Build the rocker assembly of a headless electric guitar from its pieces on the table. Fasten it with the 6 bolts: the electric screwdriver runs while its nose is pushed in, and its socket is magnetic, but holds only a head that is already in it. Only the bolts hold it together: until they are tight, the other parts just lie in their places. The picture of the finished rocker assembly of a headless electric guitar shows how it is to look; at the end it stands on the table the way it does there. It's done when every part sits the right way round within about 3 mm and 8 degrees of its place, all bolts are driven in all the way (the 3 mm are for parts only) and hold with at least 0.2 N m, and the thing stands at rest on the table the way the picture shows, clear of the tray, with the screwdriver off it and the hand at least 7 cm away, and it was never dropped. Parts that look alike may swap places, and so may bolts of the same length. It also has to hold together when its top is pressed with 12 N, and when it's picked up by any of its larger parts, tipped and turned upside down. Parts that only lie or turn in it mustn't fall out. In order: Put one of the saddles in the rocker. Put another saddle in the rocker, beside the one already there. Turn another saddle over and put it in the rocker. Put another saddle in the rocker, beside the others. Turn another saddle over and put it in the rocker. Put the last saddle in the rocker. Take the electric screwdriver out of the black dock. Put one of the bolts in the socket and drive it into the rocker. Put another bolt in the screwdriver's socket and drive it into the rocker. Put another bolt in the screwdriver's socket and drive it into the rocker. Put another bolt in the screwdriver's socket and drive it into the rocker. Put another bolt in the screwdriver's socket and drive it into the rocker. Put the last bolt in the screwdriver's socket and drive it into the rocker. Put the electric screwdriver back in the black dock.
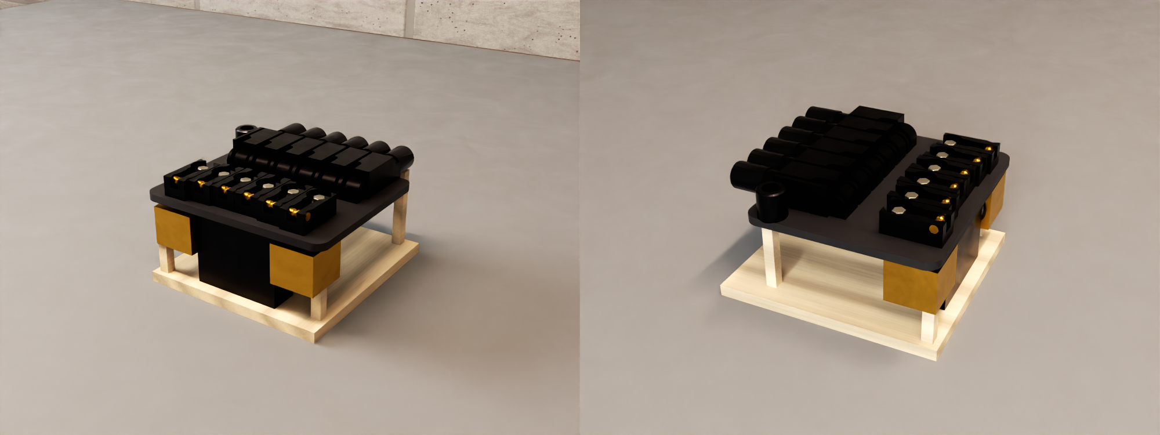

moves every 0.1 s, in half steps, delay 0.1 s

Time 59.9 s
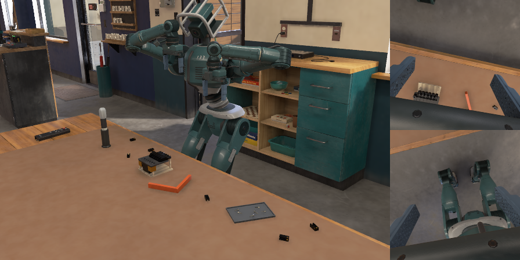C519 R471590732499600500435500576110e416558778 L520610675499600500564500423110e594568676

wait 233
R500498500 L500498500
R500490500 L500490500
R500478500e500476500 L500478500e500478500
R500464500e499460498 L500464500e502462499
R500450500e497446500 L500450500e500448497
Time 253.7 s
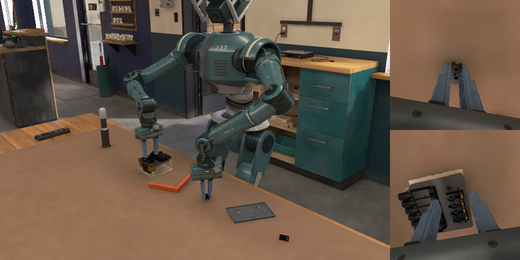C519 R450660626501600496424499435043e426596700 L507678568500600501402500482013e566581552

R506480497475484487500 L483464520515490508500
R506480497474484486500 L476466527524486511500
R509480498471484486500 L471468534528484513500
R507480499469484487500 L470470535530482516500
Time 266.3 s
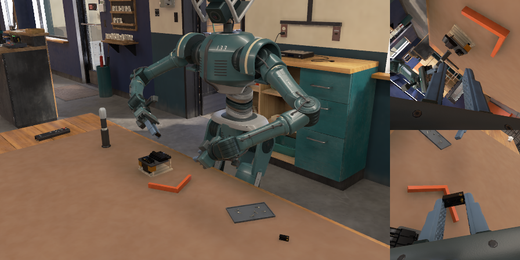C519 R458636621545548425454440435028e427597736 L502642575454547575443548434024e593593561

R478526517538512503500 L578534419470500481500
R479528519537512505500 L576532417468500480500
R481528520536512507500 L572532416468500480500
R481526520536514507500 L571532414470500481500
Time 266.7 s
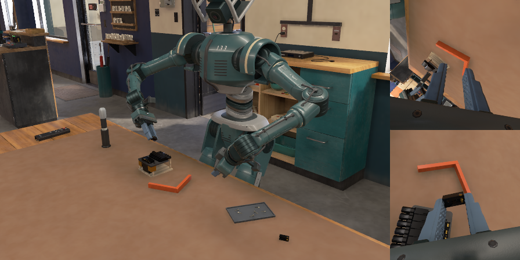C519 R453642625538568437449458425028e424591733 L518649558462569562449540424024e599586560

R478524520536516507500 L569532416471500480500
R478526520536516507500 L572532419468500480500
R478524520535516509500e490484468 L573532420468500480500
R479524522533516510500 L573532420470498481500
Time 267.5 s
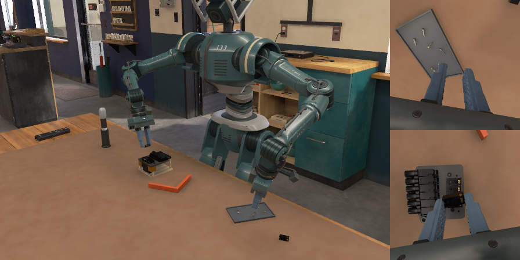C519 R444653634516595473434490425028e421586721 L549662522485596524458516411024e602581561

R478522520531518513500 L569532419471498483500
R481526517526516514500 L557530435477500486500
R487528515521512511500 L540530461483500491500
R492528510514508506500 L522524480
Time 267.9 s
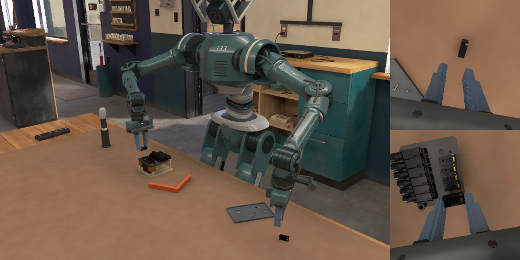C519 R439658638504600493426498433028e420587714 L563669506497600505460503408024e601582560

R496526504507504505500 L509516492496500498500
R499522501
R501516501 L499502501
R503506500500500500500
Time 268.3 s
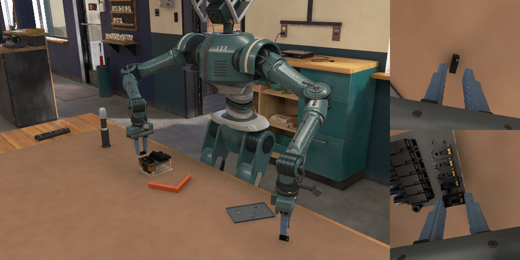C519 R438663639500600499423500436028e421589711 L566673503499600501460500408024e600583560

hold
hold
hold
hold
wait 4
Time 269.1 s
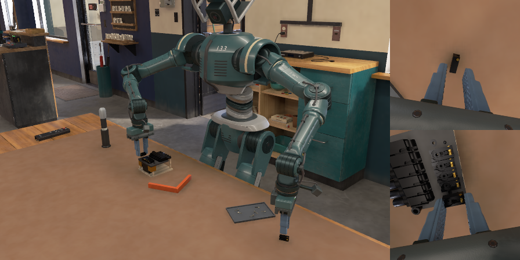C519 R438664639500600499423500436028e421589710 L566672503499600501460500408024e600583560

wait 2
R499504499
R499506499e500496497
R499508499
R500508497
R501512499
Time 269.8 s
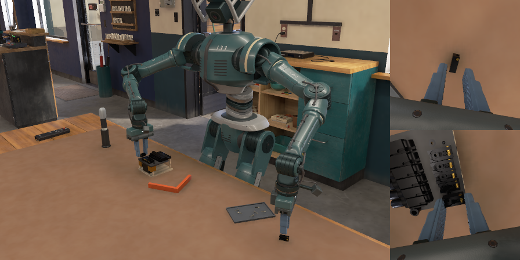C519 R438665639500600499423500436028e422589710 L566672503499600501460500408024e600583560

R501512499
R500510500
R499510501
R499508501
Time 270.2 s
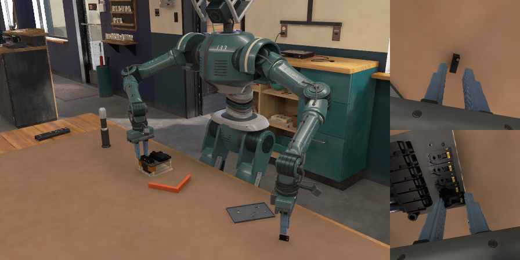C519 R438667639500600499423500436028e422590709 L566672503499600501460500408024e600583560

R499506501
R499504501
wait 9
R499504501500500500515
R499504501500500500505
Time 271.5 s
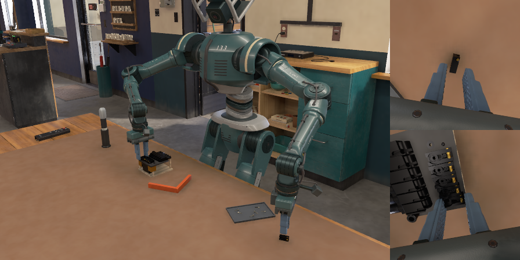C519 R438668639500600499423500436028e422590709 L566672503499600501460500408024e600583560

hold
hold
hold
hold
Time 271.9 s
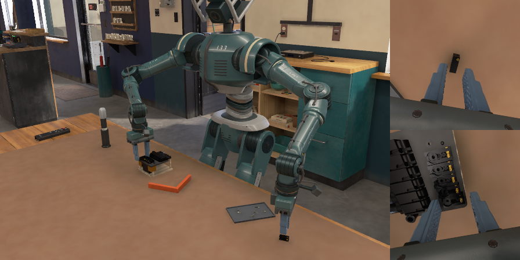C519 R438669639500600499423500436043e422590709 L566672503499600501460500408024e600583560

hold
hold
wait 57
R500496500 L500506500
R499492501 L500512500
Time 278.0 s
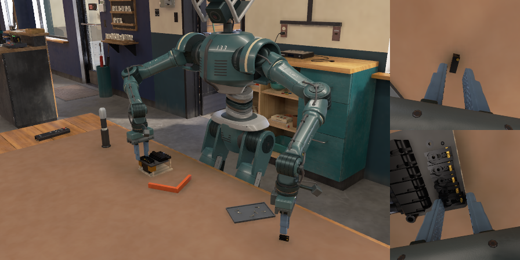C519 R438669639500600499423500436033e422590709 L566672503499600501460500408024e600583560

R499486501 L500522500
R499480501 L501528501
R500476500 L501528501
R501474501 L501524501
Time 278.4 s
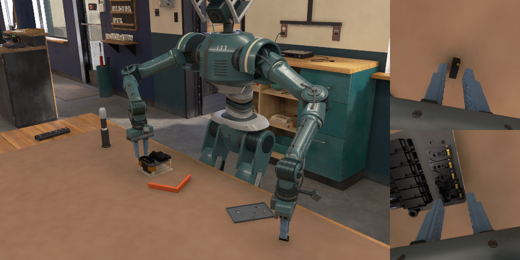C519 R438665639500600499423500436033e422589710 L566677503499600501460500408024e598585560

R503478500 L501516501
R501486499 L499510501
R501494499
L500502500
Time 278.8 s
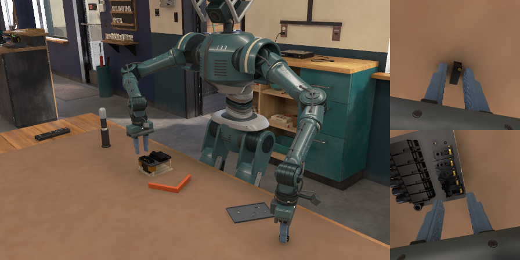C519 R438661639500600499423500436033e421587711 L566680503499600501460500408024e597588560

hold
hold
L500498500500500500476
hold
L500500500
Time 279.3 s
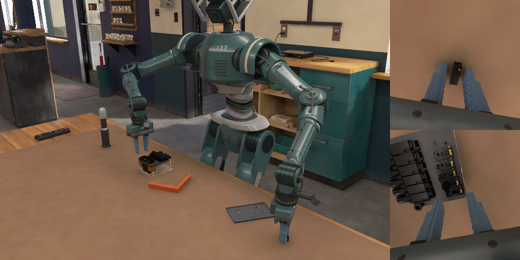C519 R438661639500600499423500436033e421587711 L566680503499600501460500408022e597588560

hold
hold
hold
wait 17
R499500499500500500509 L500500500
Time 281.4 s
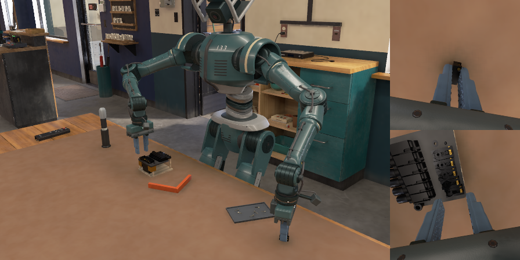C519 R438661639500600499423500436033e421587711 L566680503499600501460500408010e597588560

R500496497 L500494500
R503492494500500497500 L499488499
R506490495499498496500 L497476503
R506488495499498496500 L490468509501504501500
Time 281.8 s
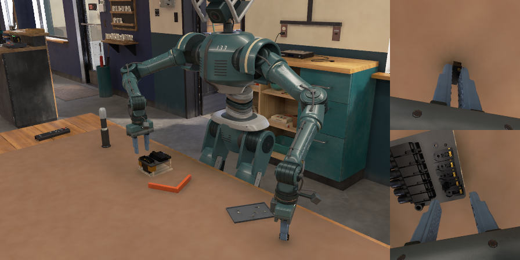C519 R439660639501600499423501436042e421587710 L566679503499600501460500408010e598587560

R508484490497496494500 L479464524504510504500
R511478488496496493500 L461464541507516510500
R513472485498496491500 L445466558509524513500
R513470485498494491500 L436466572509528516500
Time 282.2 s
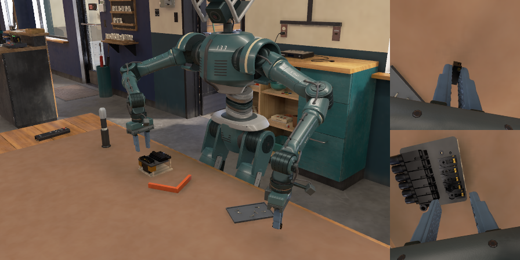C519 R441656637506600497425503434042e421586710 L560671510494600504452500412010e602582560

R515466484496494490500 L431466579509530519500
R516462485496494487500 L432464580509532519500
R516460485495494486500 L434464579507532520500
R516460482495492486500e497484494 L432466577509532522500
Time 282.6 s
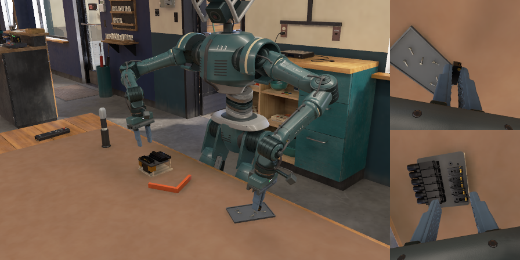C519 R444649633514599496428507430042e420585709 L545664526483598512434498425010e606577562

R516460482495492486500 L431468576507530523500
R518462481494492487500 L428470576505530523500
R518464484495494488500 L430474577505530523500
R519462483495494488500 L432472577505530523500
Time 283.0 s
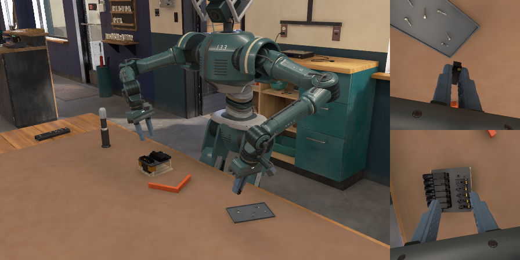C519 R448640630524597492433511426042e420582708 L531657542472594521420489442010e607575562

R519460480494494487500 L434470576503528524500
R521460478494492487500 L434466576502528526500
R522458480494492487500 L432466577500528527500
R521458481494494487500 L431468579499528525500
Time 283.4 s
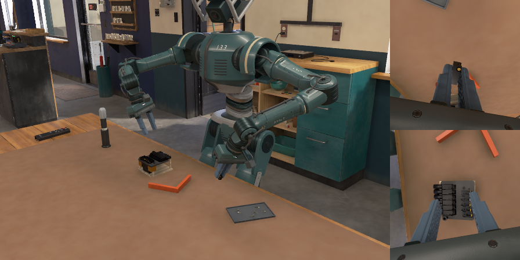C519 R452632625533594490438513422042e420581705 L516651558461587530412474459010e606577562

R519460483494494487500 L429466580499526525500
R516464482494494487500 L429464580497526527500
R516468482495494488500 L431464576499524528500e472526493
R516468482495494488500 L433466572497524530500
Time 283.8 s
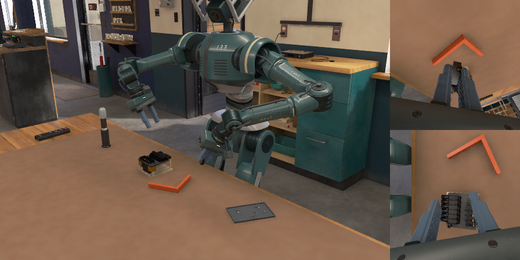C519 R456623622543590487443515419042e420580703 L501644575451579537413457478010e602582561

R516470485493494490500 L433464572496524528500
R515474487495496491500 L431464576494524529500
R515484489496498493500e500494492 L431466579494522529500
R513492491497498494500 L429468580494520529500
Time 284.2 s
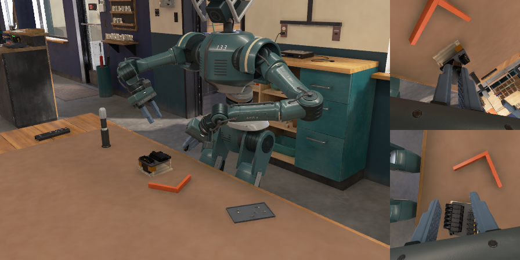C519 R459618619549586486447516416042e421580700 L487636591443569544421439494010e594590560

R512498492496498496500 L429468580493520531500
R510500493497498497500 L431466579491520532500
R507502496 L438470572493516531500
R504504496 L450476561494514527500
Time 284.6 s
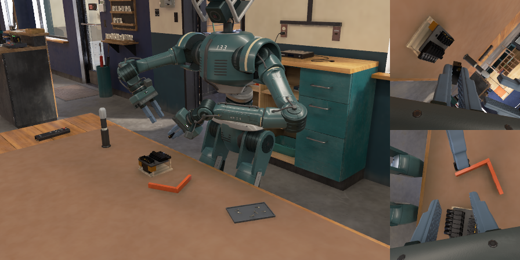C519 R462617617552584485449516415042e421580699 L472629607435558549437423509010e581600560

R503506497 L464482543496510520500
R504506499499500499500 L476486527495506512500
L488492514
hold
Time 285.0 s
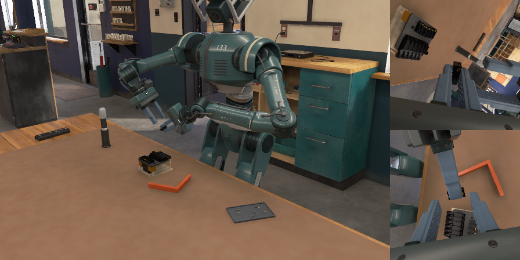C519 R463618617552584485449516415042e421580699 L465626616431551551448416515010e573606563

hold
L500502500
hold
hold
hold
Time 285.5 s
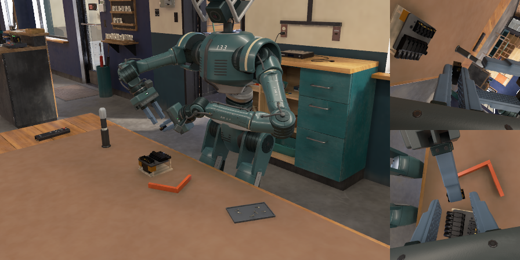C519 R463618617552584484449516415042e421581699 L464626616431552551448416515010e572606563

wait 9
R501504499
R503510497
R509518498
R511524498500498500500
R514524498
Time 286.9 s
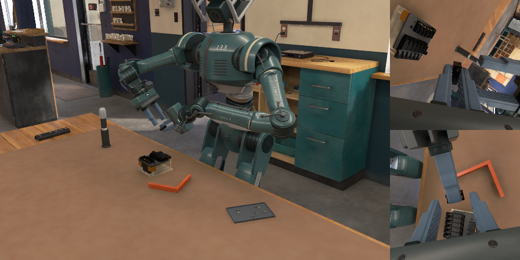C519 R463620616552584484449516415042e421582698 L464626616431552551448416515010e572606563

R511520498
R509514498
R507510499
R504506499
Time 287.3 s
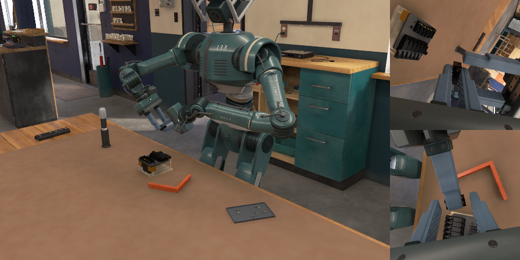C519 R466624616552584485450516415042e422584697 L464626616431552551448416515010e572606563

hold
R500502500
R500500500500500500460
R500500500500500500460
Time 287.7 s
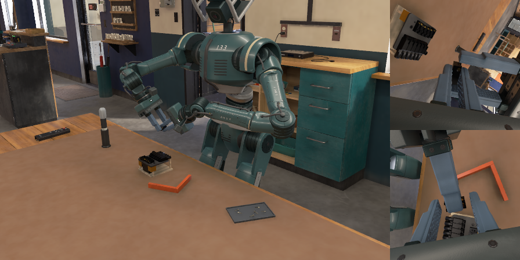C519 R466625615552584485450516415042e422584697 L464626616431552551448416515010e572606563

R500500500500500500460
hold
hold
hold
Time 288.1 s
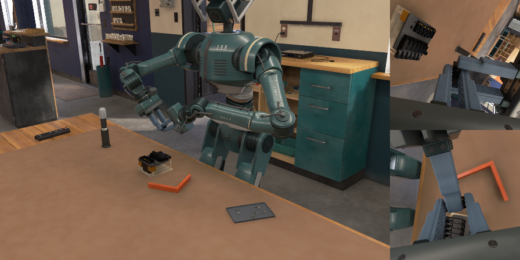C519 R466625616552584485450516415029e422584697 L464626616431552551448416515010e572606563

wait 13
R500500500500500500514
hold
hold
hold
hold
hold
hold
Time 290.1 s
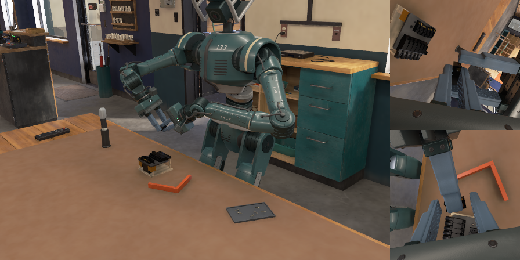C519 R466625616552584485450516415043e422584697 L464626616431552551448416515010e572606563

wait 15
R501500499
hold
hold
R501500501
R501500501500500500460
